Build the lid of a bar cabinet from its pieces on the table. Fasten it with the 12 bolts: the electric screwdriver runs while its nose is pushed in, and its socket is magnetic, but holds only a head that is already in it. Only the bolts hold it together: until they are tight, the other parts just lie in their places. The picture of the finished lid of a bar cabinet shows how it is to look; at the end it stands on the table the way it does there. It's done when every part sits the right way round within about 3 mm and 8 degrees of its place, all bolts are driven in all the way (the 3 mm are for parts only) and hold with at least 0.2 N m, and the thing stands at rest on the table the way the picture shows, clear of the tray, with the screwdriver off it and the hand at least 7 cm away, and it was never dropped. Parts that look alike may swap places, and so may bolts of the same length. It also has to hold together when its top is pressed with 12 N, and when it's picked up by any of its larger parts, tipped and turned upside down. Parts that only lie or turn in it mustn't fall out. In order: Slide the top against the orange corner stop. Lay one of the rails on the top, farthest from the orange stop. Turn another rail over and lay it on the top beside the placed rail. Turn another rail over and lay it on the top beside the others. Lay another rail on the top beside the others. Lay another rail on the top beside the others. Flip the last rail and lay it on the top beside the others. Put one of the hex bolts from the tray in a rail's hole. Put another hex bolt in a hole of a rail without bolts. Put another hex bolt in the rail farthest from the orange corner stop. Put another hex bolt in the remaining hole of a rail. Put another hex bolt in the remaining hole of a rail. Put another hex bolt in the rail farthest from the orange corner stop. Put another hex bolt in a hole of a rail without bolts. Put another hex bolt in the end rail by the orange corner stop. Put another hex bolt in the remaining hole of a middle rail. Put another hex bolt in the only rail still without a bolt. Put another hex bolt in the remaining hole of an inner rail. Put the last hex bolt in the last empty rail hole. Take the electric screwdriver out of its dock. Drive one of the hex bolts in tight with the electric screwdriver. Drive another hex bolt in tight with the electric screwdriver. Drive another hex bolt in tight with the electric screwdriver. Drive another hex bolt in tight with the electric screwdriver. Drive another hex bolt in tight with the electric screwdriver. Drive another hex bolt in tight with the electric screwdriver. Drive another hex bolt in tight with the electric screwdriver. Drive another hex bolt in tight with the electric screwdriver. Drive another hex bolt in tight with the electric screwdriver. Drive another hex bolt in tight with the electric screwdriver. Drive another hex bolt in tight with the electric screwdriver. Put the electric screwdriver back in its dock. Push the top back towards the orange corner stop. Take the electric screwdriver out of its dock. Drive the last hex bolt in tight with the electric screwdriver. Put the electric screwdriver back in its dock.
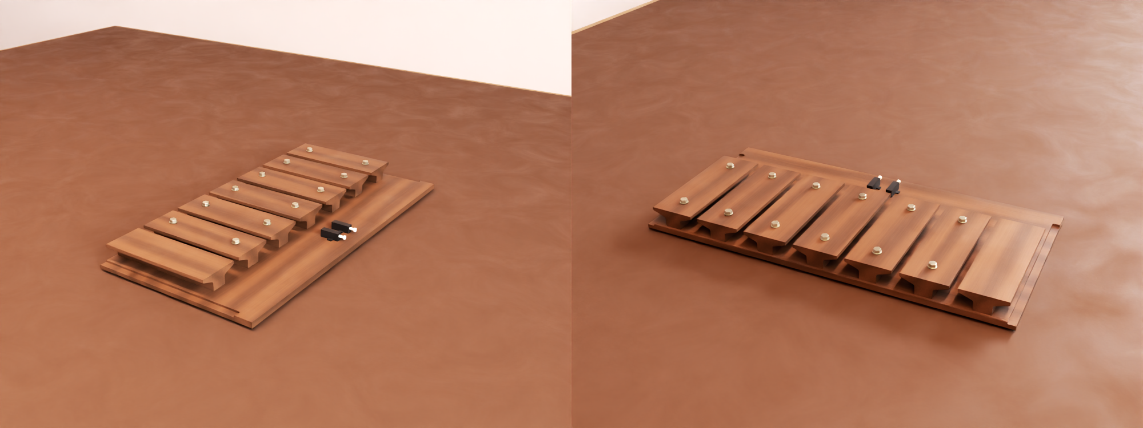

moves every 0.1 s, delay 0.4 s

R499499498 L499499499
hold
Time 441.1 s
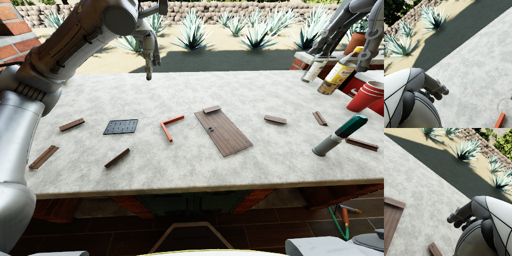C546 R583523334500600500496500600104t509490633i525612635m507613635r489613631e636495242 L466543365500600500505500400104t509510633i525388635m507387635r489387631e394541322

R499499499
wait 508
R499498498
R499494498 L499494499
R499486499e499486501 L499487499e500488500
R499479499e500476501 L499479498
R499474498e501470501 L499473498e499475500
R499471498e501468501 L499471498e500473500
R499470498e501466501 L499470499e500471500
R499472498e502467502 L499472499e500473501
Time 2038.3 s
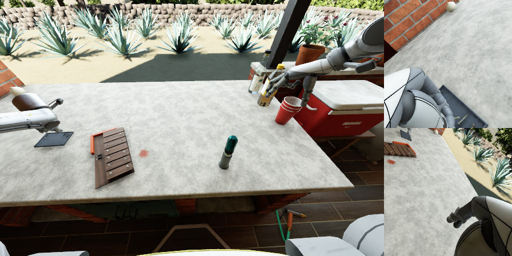C546 R587567356500600500421500561104t509490633i526612635m507612636r489543571e643510263 L320625366502600504597499475000t519455622i519443624m507453575r489456567e351539273

L518495498496516508500
L518496498497516508500e500495497
L519495498497516508500
L519495498496516508500
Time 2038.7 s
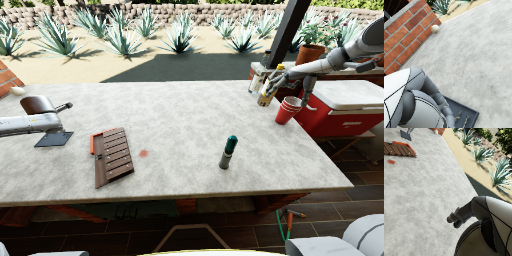C546 R587567356500600500421500561104t509490633i526612635m507612636r489543571e643510263 L327622366489599499587509452000t519455622i519443624m507453575r489456567e350538270

L519496498497516507500
L519498498497516507500
L519498498497516508500
L520498497497516508500
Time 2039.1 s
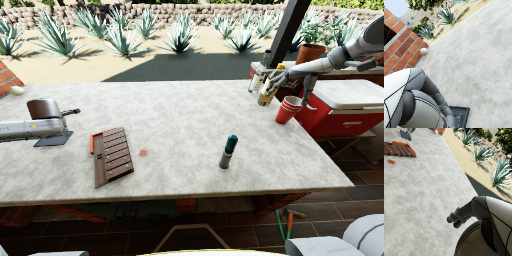C546 R587566356500600500421500562104t509490633i526612635m507612636r489543571e643510263 L335619365476597498571516432000t519455622i519443624m507453575r489456567e350535268

L521498497497516508500
L522498497497516508500
L523498497498516508500
L523497497498516508500
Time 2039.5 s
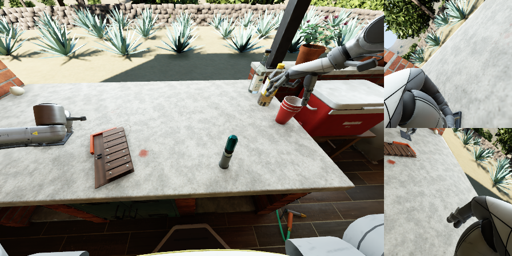C546 R587566356500600500421500561104t509490633i526612635m507612636r489543571e643510263 L343618365464593501550520416000t519455622i519443624m507453575r489456567e349535266

L523497496498516507500
L523498495498516507500e500497498
L522499494499516508500
L522498494499516508500
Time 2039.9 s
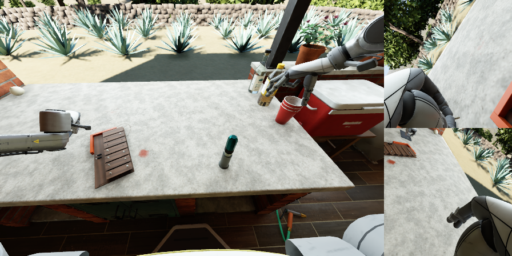C546 R587566356500600500421500561104t509490633i526612635m507612636r489543571e643509263 L352618364453588507525521406000t519455622i519443624m507453575r489456567e349535264

L524499494499517507500
L525500494499517508500
L524500493499516508500
L525500492500516507500
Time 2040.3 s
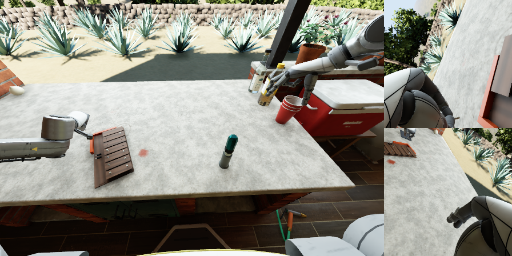C546 R587566356500600500421500562104t509490633i526612635m507612636r489543571e643509263 L362616362445582518499521402000t519455622i519443624m507453575r489456567e348534263

L525501491501516507500t500498499
L525501490501517508500t500498499
L525501490501517508500t500498499e500500500
L525502490501516508500t500498499
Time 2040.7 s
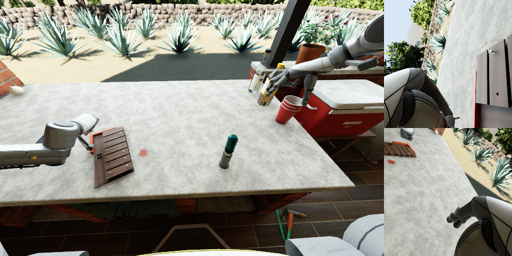C546 R587566356500600500421500561104t509490633i526612635m507612636r489543571e643509263 L372616360442575531472517406000t519455622i519443624m507453575r489456567e348534262

L526503490502516507500t500498499
L527504489502517507500
L527503489502517508500
L526502490503516508500
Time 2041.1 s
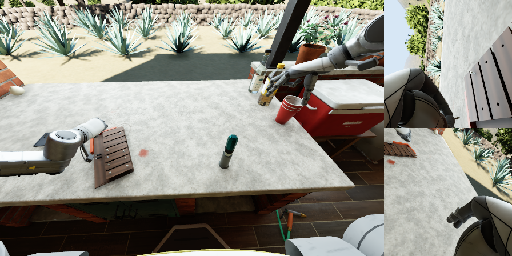C546 R587566356500600500421500562104t509490633i526612635m507612636r489543571e643510263 L384617357443567547447514416000t519455622i519443624m507453575r489456567e347535260

L526502489503516507500t500498500
L526502488503517507500
L524503488503516507500e501502504
L522506490503514506500
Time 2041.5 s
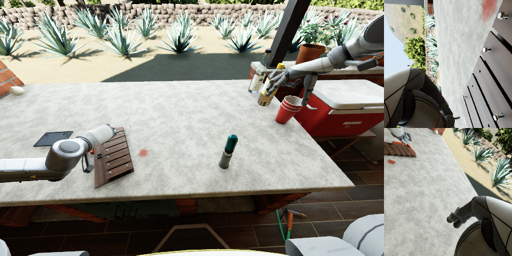C546 R587566356500600500421500561104t509490633i526612635m507612636r489543571e643509263 L395618353449559563427508432000t519455622i519443624m507453575r489456567e347537261

L517511492502511504500
L511514493501508503500
L506511496
L502507499
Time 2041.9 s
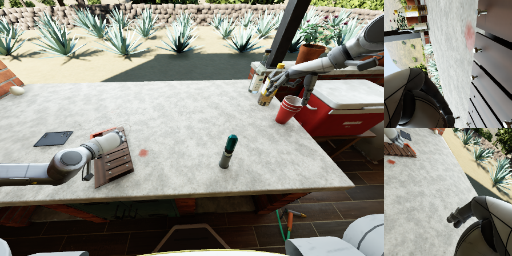C546 R587566356500600500421500562104t509490633i526612635m507612636r489543571e643509263 L407619349459550577412502452000t519454623i519443624m507453575r489456567e347539261

L500504499
L500502499
hold
L500500500
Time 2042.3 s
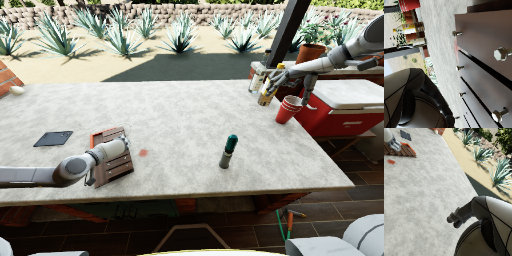C546 R587566356500600500421500562104t509490633i526612635m507612636r489543571e643509263 L411624347465547581408499461000t519454623i519443624m507453575r489456567e348542264

Lt500499499
L500500499
L500500499t500498499
Li500503499
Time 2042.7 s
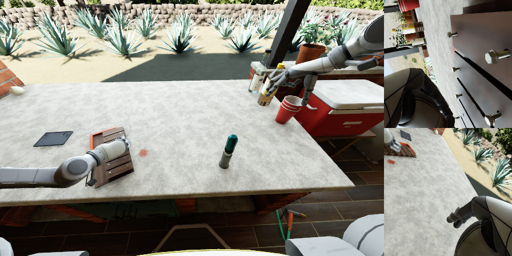C546 R587566356500600500421500561104t509490633i526612635m507612636r489543571e643509263 L411625347465547581408499461000t519454623i519443624m507453575r489456567e348544265

hold
hold
hold
hold
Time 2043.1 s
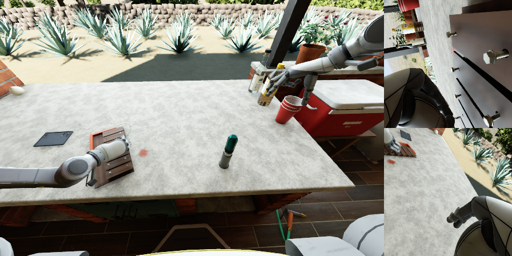C546 R587566356500600500421500562104t509490633i526612635m507612636r489543571e643509263 L411625347465547581408499460000t519455622i519444624m507453575r489456567e348544265

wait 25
L500500499501500500500
L500500499502500499500
L500500498503500498500
L500501498504500497500
L500502498504499497500
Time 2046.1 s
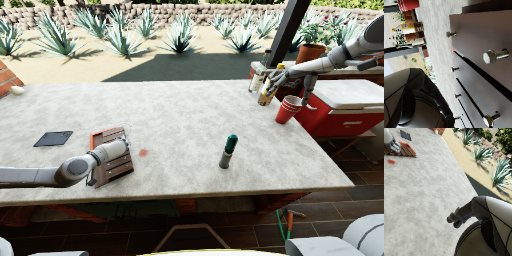C546 R587566356500600500421500562104t509490633i526612635m507612636r489543571e643509263 L411625347465547581408499460000t519455622i519444624m507453575r489456567e348544265

L500502499503499498500
L500501499501500499500
L500500500
L500500500
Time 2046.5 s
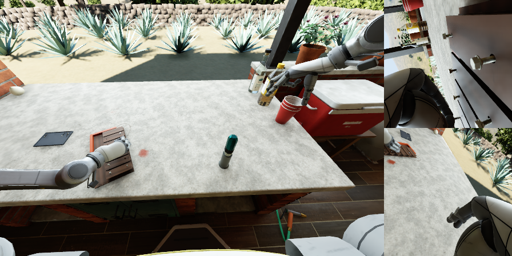C546 R587566356500600500421500561104t509490633i526612635m507612636r489543571e643509263 L411626347466545583408505460000t519455622i519444624m507453575r489456567e347545265

hold
L500501499
L500501500
hold
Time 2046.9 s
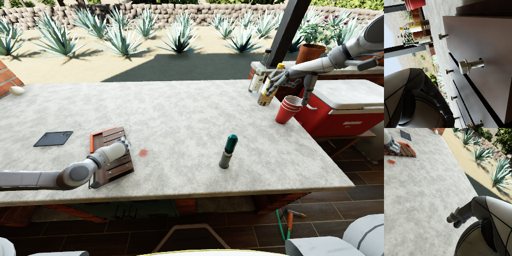C546 R587566356500600500421500562104t509490633i526612635m507612636r489543571e643509263 L411627347467544583409506460000t519455622i519444624m507453575r489456567e348547265

hold
L500500498
hold
L500501499
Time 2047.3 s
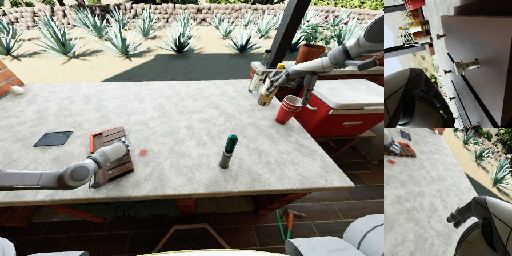C546 R587566356500600500421500562104t509490633i526612635m507612636r489543571e643509263 L411627347467544583409506460000t519455622i519444624m507453576r489456567e348547265

L500500499
hold
L500499499
hold
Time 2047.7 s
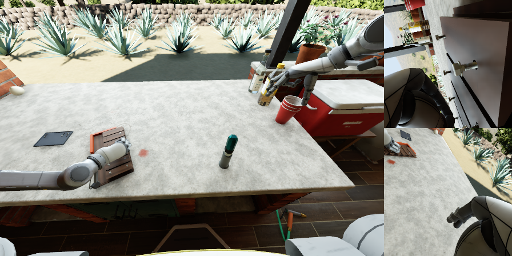C546 R587566356500600500421500562104t509490633i526612635m507612636r489543571e643509263 L412628347467544583409506460000t519455622i519444624m507453576r489456567e348547265

hold
hold
hold
L500500499m500500501
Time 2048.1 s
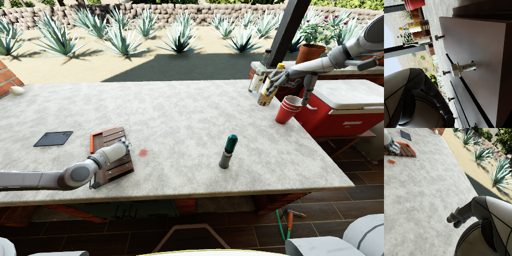C546 R587566356500600500421500562104t509490633i526612635m507612636r489543571e643509263 L412628347467544583409506460000t519455622i519444624m507453576r489456567e348548265

L500501499
L500501499t500499500i500502499r500500501
Li500501499
L500500499t500500499i500501500m500500499r500500499
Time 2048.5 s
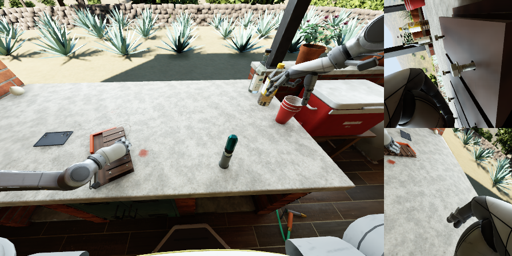C546 R587566356500600500421500562104t509490633i526612635m507612636r489543571e643509263 L412628347467544583409506460000t519455622i519444624m507453576r489456567e348548265

Lt500503500i500497500m500500501r500500501
Lt499507500i499494500m500500503r500500502
Lt499507500i499492499r500500503
Lm500500502
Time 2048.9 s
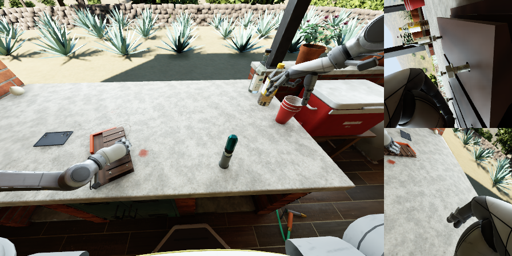C546 R587566356500600500421500562104t509490633i526612635m507612636r489543571e643509263 L412628347467544583409506460000t519455622i519444624m507453576r489456568e348548265

Li500498500
Lm500500501r500500501
hold
hold
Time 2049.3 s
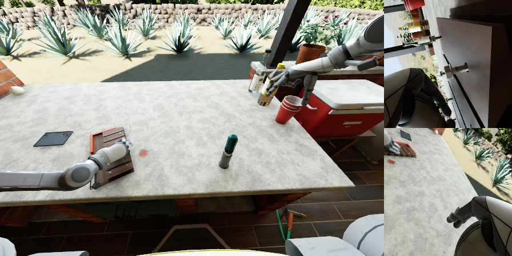C546 R587566356500600500421500562104t509490633i526612635m507612636r489543571e643509263 L412628347467544583409506460000t518461622i519438624m507453579r489456570e348548266

hold
hold
hold
hold
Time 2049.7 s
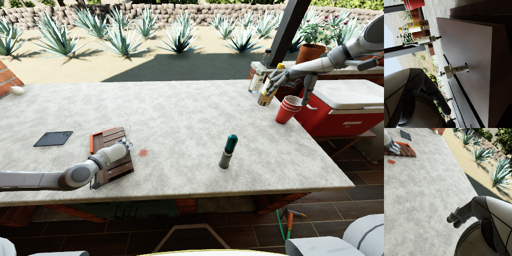C546 R587566356500600500421500562104t509490633i526612635m507612636r489543571e643509263 L412628347467544583409506460002t518463622i519436624m507453580r489456571e348548266

hold
hold
hold
hold
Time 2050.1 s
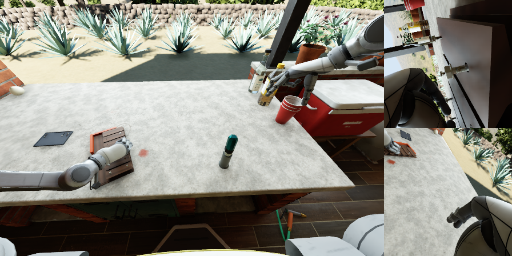C546 R587566356500600500421500562104t509490633i526612635m507612636r489543571e643509263 L412628347467544583409506460002t518463622i519436624m507453580r489456571e348548266

hold
hold
hold
hold
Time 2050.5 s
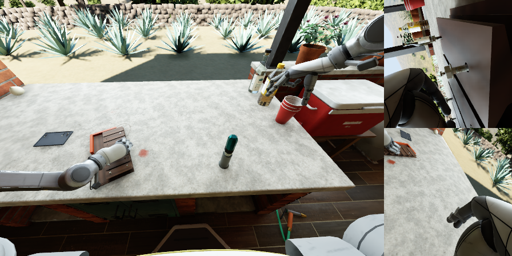C546 R587566356500600500421500562104t509490633i526612635m507612636r489543571e643509263 L412628347467544583409506460002t518463622i519436624m507453580r489456571e348548266

hold
hold
hold
hold
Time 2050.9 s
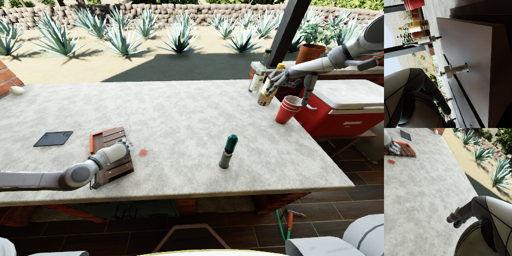C546 R587566356500600500421500562104t509490633i526612635m507612636r489543571e643509263 L412628347467544583409506460002t518463622i519436624m507453580r489456571e348548266

hold
hold
hold
hold
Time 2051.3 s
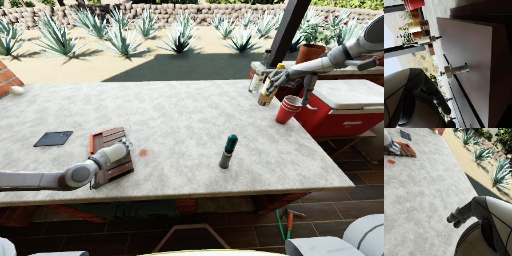C546 R587566356500600500421500562104t509490633i526612635m507612636r489543571e643509263 L412628347467544583409506460002t518463622i519436624m507453580r489456571e348548266

hold
hold
hold
hold
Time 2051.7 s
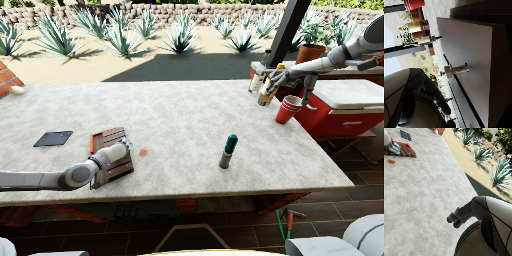C546 R587566356500600500421500562104t509490633i526612635m507612636r489543571e643509263 L412628347467544583409506460002t518463622i519436624m507453580r489456571e348548266

hold
hold
hold
hold
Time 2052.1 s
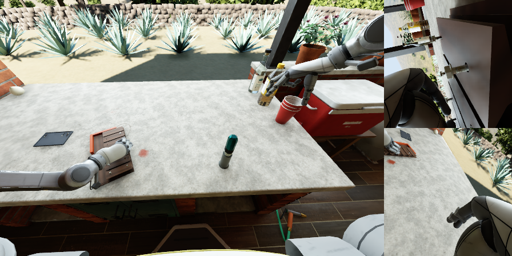C546 R587566356500600500421500562104t509490633i526612635m507612636r489543571e643509263 L412628347467544583409506460002t518463622i519436624m507453580r489456571e348548266

hold
hold
hold
hold
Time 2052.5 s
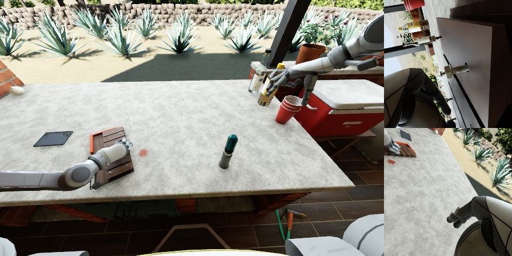C546 R587566356500600500421500562104t509490633i526612635m507612636r489543571e643509263 L412628347467544583409506460002t518463622i519436624m507453580r489456571e348548266

hold
hold
hold
hold
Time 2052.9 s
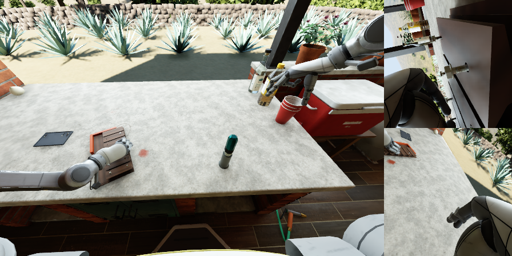C546 R587566356500600500421500562104t509490633i526612635m507612636r489543571e643509263 L412628347467544583409506460002t518463622i519436624m507453580r489456571e348548266

hold
hold
hold
hold
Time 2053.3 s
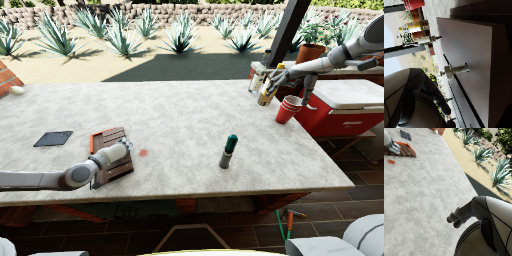C546 R587566356500600500421500562104t509490633i526612635m507612636r489543571e643509263 L412628347467544583409506460002t518463622i519436624m507453580r489456571e348548266

hold
hold
hold
hold
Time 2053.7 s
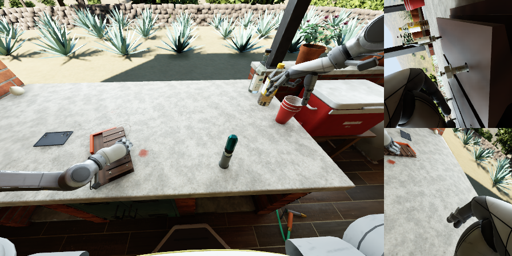C546 R587566356500600500421500562104t509490633i526612635m507612636r489543571e643509263 L412628347467544583409506460002t518463622i519436624m507453580r489456571e348548266

hold
hold
hold
hold
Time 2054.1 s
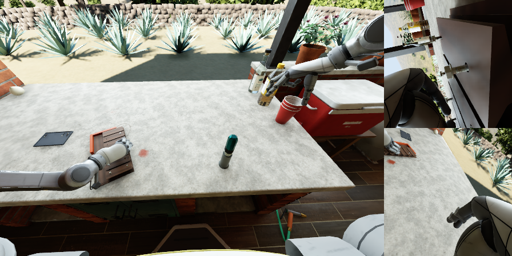C546 R587566356500600500421500562104t509490633i526612635m507612636r489543571e643509263 L412628347467544583409506460002t518463622i519436624m507453580r489456571e348548266

hold
hold
hold
hold
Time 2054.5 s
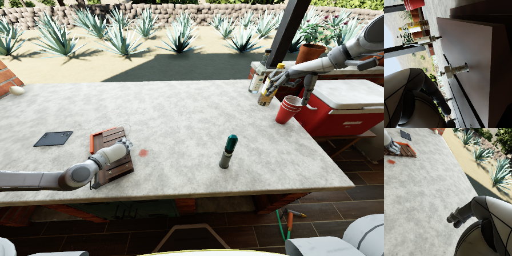C546 R587566356500600500421500562104t509490633i526612635m507612636r489543571e643509263 L412628347467544583409506460002t518463622i519436624m507453580r489456571e348548266

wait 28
L499497498
L499492496
L496486494501499499500
L493482494501496497500
L488483495501492494500e498489490
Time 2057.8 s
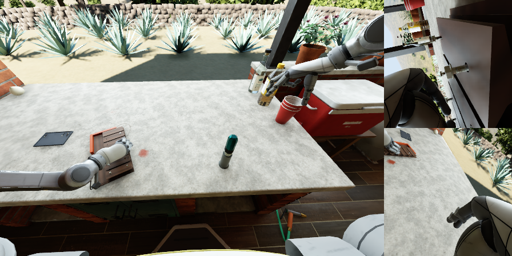C546 R587566356500600500421500562104t509490633i526612635m507612636r489543571e643509263 L412628347467544583409506460002t518463622i519436624m507453580r489456571e348548266

Re499497502 L483487498502489491500
L481491502503487490500
L479496504503485490500
L480498504502485489500
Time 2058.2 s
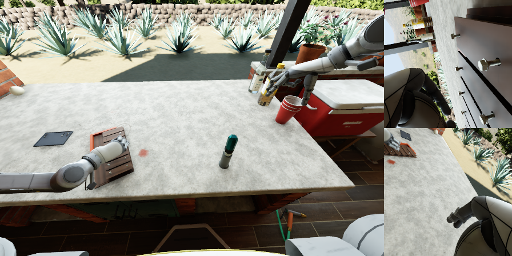C546 R587566356500600500421500561104t509490633i526612635m507612636r489543571e643509263 L409622345464545582411510456002t518463622i519436624m507453580r489456571e347545261

L480497504502485489500
L480496504503484489500
L480497504503484490500i500501500
L480498504503485490500t500499500
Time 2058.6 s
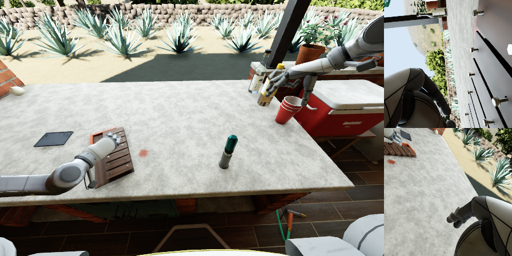C546 R587566356500600500421500561104t509490633i526612635m507612636r489543571e643509263 L400620346456548575424524440002t518463622i519436624m507453580r489456571e346543259

L479497504503485489500
L479497504502485489500
L480497504502484489500
L480498504503484490500
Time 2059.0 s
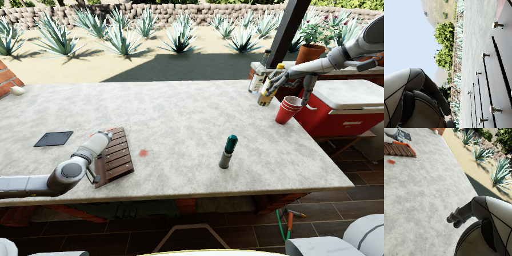C546 R587566356500600500421500562104t509490633i526612635m507612636r489543571e643509263 L391619348448554566445538426002t518463622i519437624m507453580r489456571e346545258

L481498504503485490500
L480498504502485489500
L479497504502485489500e501498505
Re499500502 L479498504503485489500
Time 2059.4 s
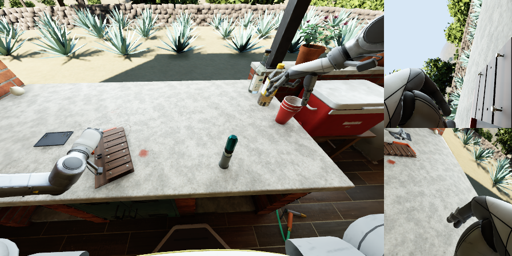C546 R587566356500600500421500562104t509490633i526612635m507612636r489543571e643509263 L382619350444562555471548417001t518462622i519437624m507453580r489456571e346545258

L479498505503485490500e502499505
Re499505501 L479499504502485490500
L479495505502484489500
L478498504502484489500
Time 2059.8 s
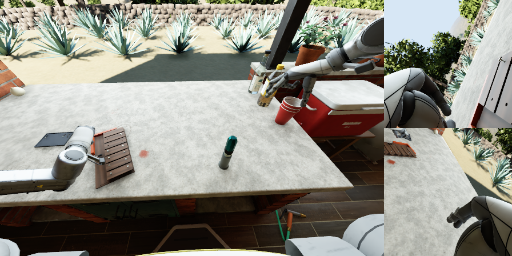C546 R587568356500600500421500561104t509490633i526612635m507612636r489543571e643510263 L372620351443569545499553415001t518462622i519437624m507453580r489456571e346547259

L478500504502485489500
L478499505503485490500
L479499505502485490500
L478499504502485489500
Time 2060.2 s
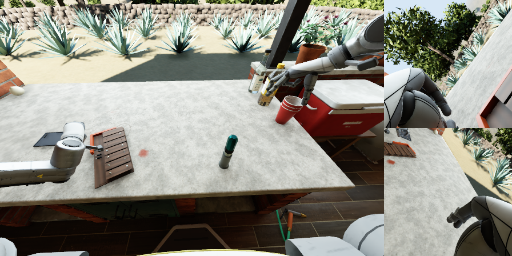C546 R587566356500600500421500561104t509490633i526612635m507612636r489543571e643509263 L363618353447577534527554420001t518462622i519437624m507453580r489456571e346543260

L478499504503485489500
L477499504503485489500
L478500505502485489500
L478501504502485490500
